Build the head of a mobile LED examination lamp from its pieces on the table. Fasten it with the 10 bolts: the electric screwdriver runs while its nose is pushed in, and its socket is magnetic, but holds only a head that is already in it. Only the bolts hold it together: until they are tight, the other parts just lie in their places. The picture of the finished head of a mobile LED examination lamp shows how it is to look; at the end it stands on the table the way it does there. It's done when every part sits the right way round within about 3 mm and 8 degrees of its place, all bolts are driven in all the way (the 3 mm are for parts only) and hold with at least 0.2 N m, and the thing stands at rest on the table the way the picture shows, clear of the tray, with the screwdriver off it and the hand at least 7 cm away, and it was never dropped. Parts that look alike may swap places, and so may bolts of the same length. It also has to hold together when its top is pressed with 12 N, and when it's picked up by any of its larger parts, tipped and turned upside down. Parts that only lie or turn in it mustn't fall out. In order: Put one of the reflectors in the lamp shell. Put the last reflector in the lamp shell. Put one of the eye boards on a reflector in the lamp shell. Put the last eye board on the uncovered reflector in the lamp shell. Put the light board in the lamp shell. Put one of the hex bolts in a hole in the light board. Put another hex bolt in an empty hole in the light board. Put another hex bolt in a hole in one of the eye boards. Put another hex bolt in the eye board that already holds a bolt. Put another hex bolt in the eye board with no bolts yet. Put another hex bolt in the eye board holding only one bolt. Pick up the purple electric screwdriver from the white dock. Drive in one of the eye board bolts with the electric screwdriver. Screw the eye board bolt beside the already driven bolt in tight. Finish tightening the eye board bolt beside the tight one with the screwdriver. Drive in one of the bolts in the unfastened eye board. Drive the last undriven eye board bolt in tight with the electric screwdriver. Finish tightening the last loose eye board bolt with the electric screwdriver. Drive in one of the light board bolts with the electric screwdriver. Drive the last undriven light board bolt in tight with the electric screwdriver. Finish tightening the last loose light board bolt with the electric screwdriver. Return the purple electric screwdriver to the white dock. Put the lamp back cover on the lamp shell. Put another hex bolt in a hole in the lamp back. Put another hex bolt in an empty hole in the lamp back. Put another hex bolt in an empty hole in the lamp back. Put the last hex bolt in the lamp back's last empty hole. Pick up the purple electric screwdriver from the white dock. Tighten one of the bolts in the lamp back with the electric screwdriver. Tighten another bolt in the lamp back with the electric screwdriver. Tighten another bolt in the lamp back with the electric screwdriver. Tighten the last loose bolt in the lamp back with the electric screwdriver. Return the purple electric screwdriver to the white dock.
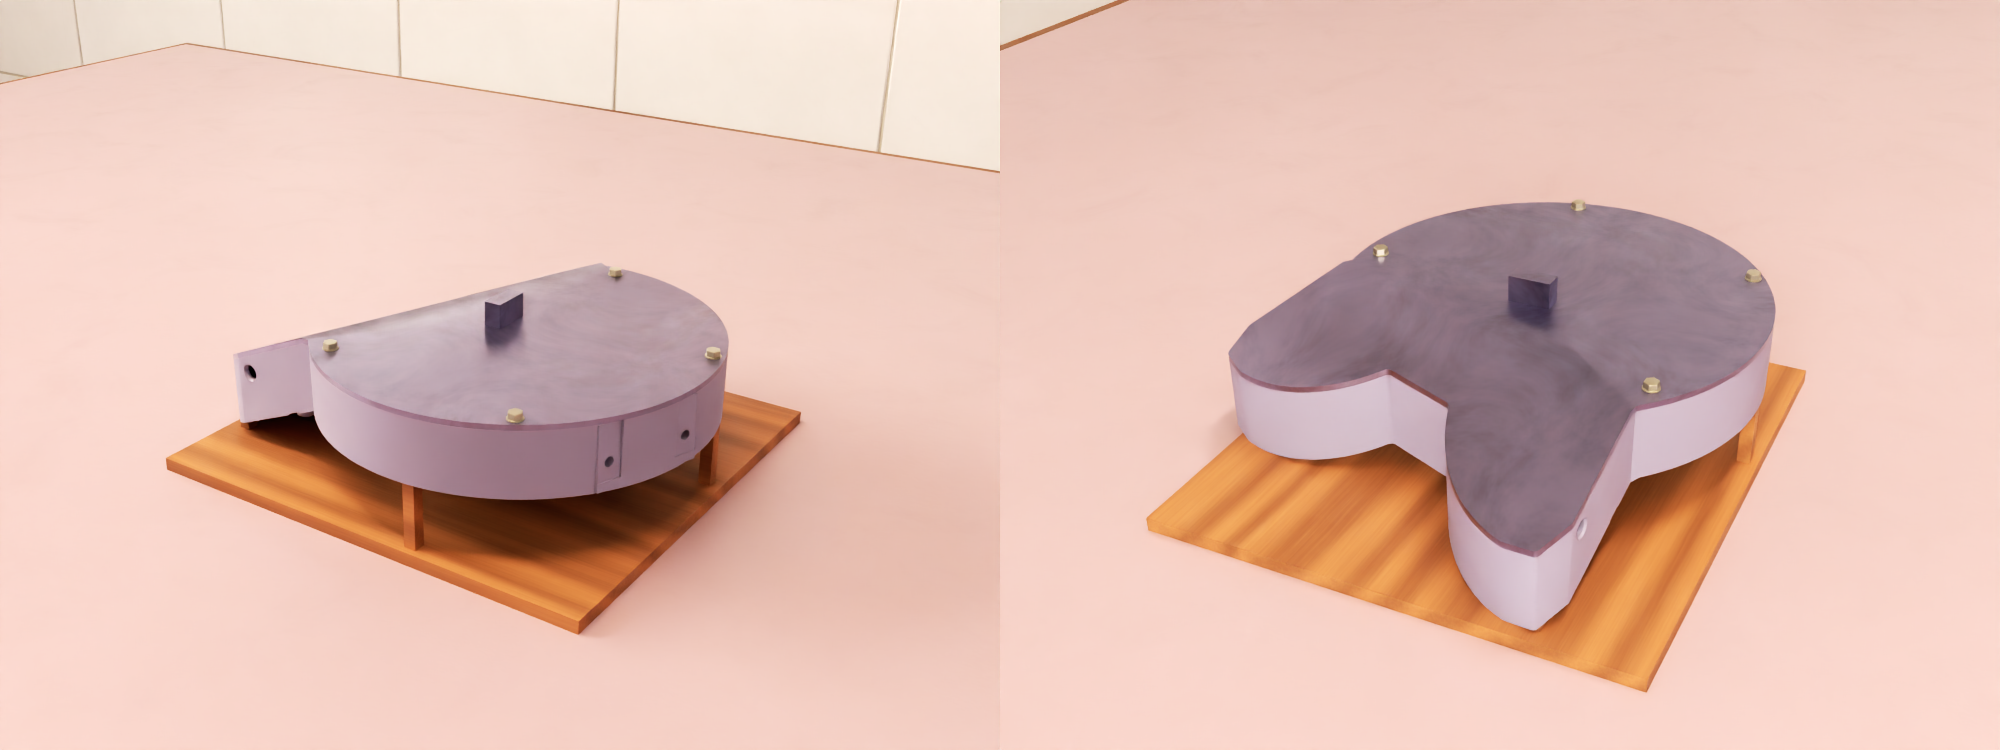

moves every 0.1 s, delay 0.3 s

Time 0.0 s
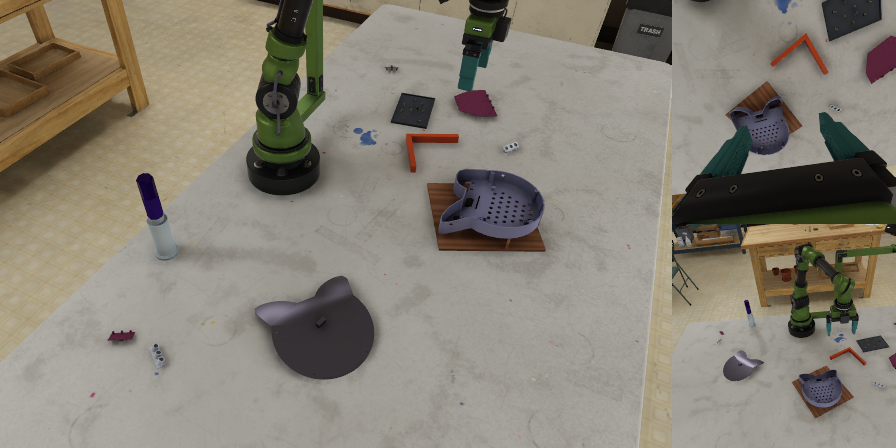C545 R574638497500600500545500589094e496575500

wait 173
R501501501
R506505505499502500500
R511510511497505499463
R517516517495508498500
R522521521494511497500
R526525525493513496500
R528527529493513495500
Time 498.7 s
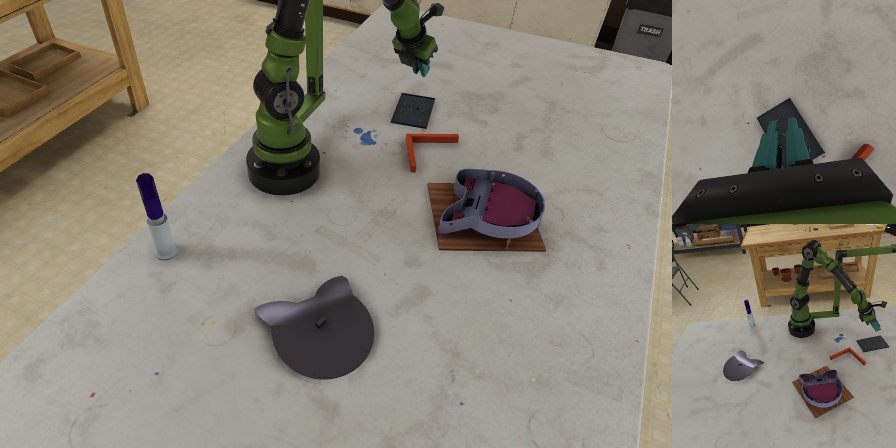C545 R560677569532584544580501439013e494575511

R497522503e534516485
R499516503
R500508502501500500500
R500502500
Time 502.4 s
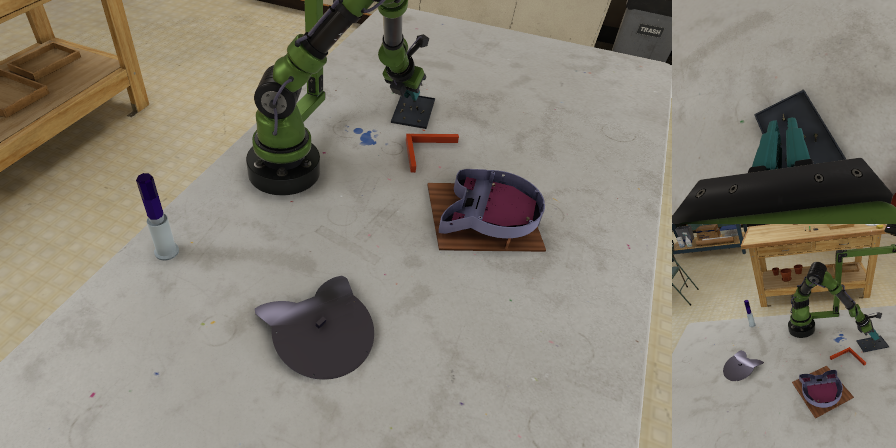C545 R559695575535579551583500444013e525590498

R501508503
R501505501
R501503501
R501502501
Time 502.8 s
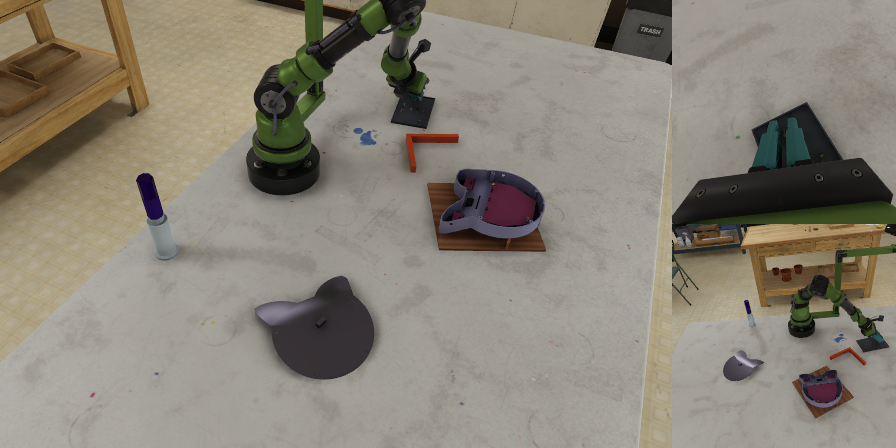C545 R562699580538574555583500444013e534599496

R500502501
hold
hold
hold
hold
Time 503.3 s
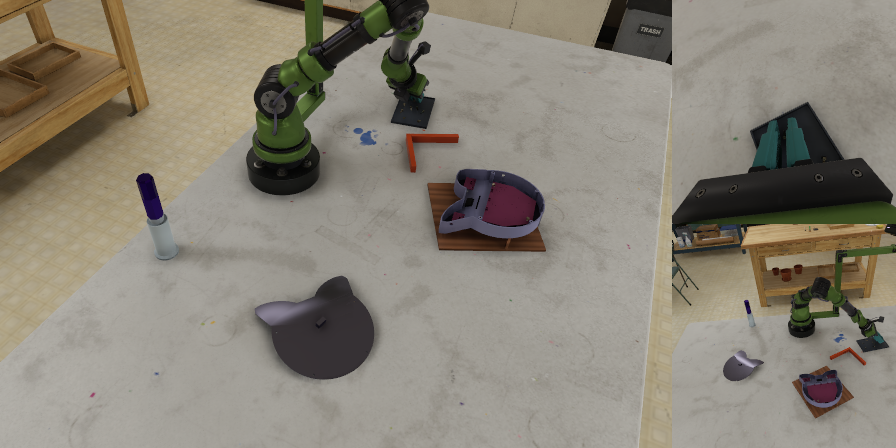C545 R563701580538574555583500444013e535600496

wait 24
R500501501
hold
hold
R500501501500500500494
hold
hold
hold
R500501500500500500497
hold
hold
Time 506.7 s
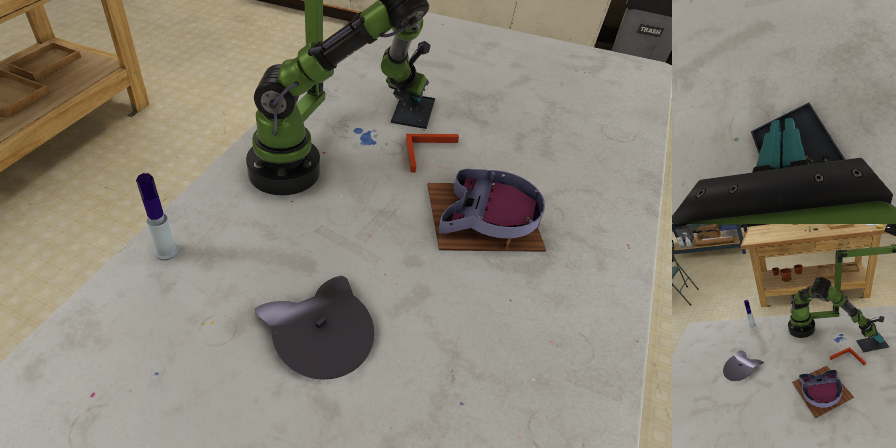C545 R563701580538574555583500444006e535600497

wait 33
R500493500
R500483499
R501473499499500501500
R502467499497500501500
R502469499497501501500
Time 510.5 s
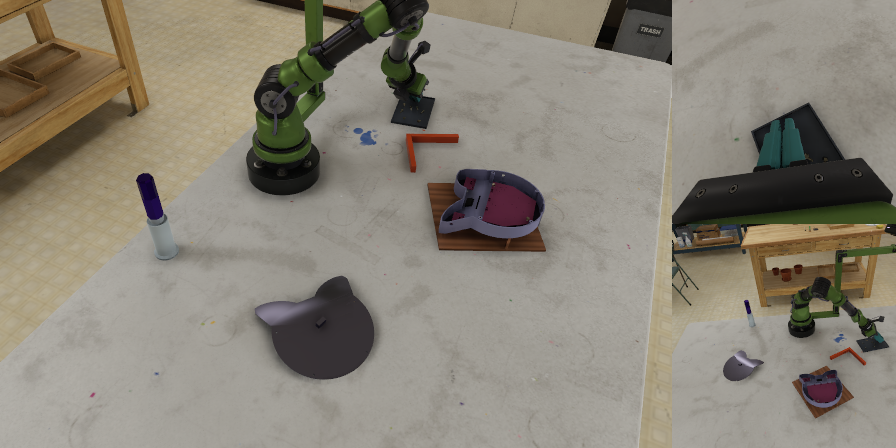C545 R562700580538574555583500444006e534599497

R501476498497501502500
R501481498497500502500
R501480499498500501500
R501479499498500501500
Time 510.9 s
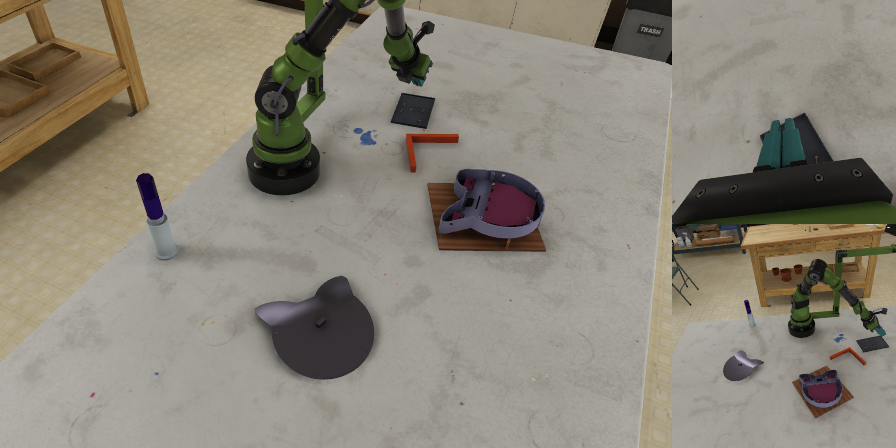C545 R563687580537576553582499443006e519585502

R501474498497500502500
R502467497495501503500
R502463495493501503500
R503458492492501504500
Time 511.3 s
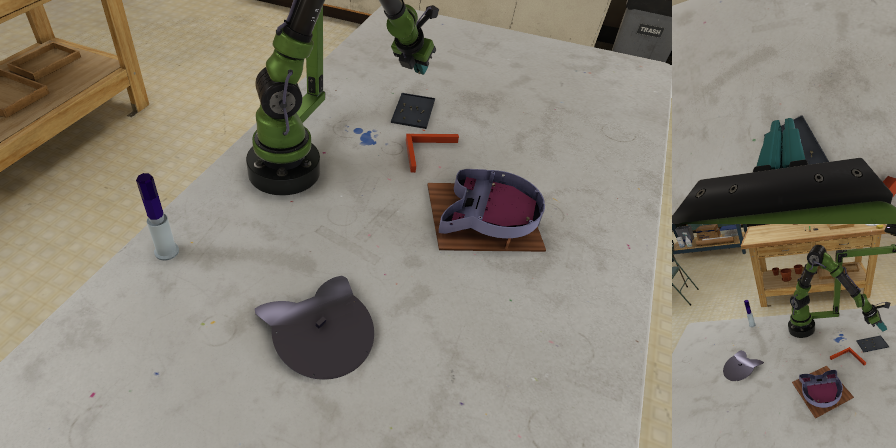C545 R563678579535579550582499443006e502578513

R505454490491502505500
R505452490490502506500e497498490
R505452491489501506500
R507452490488502507500
